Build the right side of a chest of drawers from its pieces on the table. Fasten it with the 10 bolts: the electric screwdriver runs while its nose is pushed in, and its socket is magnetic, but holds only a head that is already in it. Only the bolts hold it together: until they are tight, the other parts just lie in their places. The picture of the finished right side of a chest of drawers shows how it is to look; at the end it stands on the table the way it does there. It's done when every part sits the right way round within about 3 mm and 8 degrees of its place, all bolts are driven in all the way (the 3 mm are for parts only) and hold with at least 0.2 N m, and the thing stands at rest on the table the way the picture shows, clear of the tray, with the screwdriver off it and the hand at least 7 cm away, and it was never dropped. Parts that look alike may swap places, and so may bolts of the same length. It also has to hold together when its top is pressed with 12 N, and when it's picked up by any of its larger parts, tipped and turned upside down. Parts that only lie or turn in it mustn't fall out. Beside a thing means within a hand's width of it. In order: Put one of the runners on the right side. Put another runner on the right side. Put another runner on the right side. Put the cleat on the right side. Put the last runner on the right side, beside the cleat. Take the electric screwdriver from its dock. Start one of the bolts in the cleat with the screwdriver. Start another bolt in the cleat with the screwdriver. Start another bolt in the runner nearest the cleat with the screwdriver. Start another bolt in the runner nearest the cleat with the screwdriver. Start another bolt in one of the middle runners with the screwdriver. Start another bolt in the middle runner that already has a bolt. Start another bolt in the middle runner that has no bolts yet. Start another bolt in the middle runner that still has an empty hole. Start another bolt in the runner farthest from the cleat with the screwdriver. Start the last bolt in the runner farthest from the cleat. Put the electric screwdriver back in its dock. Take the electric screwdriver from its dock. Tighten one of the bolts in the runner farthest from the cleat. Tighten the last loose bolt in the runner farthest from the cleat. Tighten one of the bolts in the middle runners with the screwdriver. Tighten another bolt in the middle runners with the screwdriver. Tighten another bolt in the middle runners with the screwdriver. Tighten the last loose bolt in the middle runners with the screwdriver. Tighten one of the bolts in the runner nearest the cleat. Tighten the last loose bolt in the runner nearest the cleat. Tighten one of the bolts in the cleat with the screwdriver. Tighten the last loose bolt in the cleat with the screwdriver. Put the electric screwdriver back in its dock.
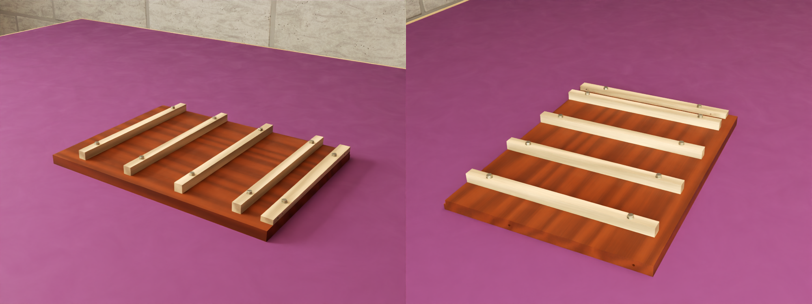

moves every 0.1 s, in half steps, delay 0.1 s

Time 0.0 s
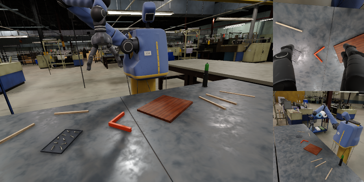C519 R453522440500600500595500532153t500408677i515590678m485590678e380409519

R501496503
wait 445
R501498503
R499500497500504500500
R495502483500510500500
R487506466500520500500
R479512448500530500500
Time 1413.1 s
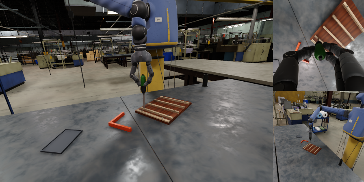C519 R506548427503600501600498494016t500480676i515521678m485514677e428411486

hold
hold
hold
hold
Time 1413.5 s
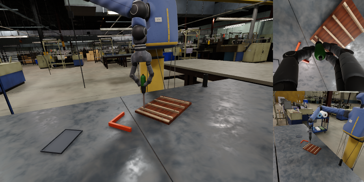C519 R506548428503600501600498495016t500480676i515521678m485514677e428411486

hold
hold
hold
hold
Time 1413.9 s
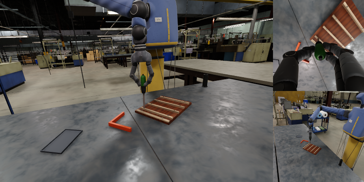C519 R506548428503600501600498494016t500480676i515521678m485514677e428411486

hold
hold
hold
hold
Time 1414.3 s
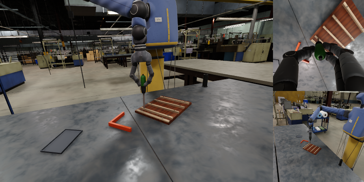C519 R506548428503600501600498494016t500480676i515521678m485514677e428411486

hold
hold
hold
hold
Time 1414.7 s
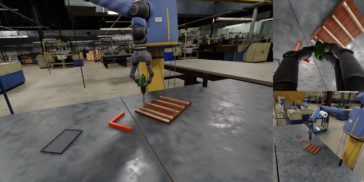C519 R506548428503600501600498494016t500480676i515521678m485514677e428411486

hold
hold
hold
hold
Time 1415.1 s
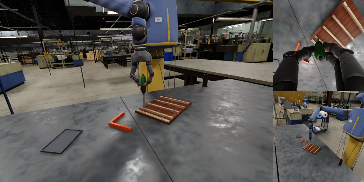C519 R506548428503600501600498494016t500480676i515521678m485514677e428411486

hold
hold
hold
hold
